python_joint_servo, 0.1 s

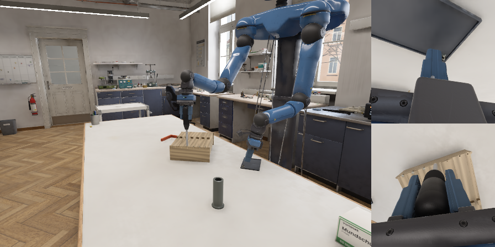R joints -2 35 74 6 -99 154, 667 -172 259, 16 10 -98, 49 -87 -1, 36. L joints -11 3 81 10 -72 141, 477 104 42, 17 -19 -97, 74 67 0, 0. Torso joints 786. Base. Camera 1428 722 501, -63 -74 -23, -76 65 -2
right.servo_j([-0.037, 0.609, 1.283, 0.098, -1.721, 2.694])
right.gripper.move(0.036)
left.servo_j([-0.188, 0.044, 1.416, 0.167, -1.254, 2.457])
left.gripper.move(0.000)
torso.move(0.786)
base.move(0.000, 0.000, 0.000)

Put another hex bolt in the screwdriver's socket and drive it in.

right.servo_j([-0.038, 0.605, 1.276, 0.093, -1.708, 2.693])
right.gripper.move(0.028)
left.servo_j([-0.188, 0.046, 1.414, 0.167, -1.254, 2.457])
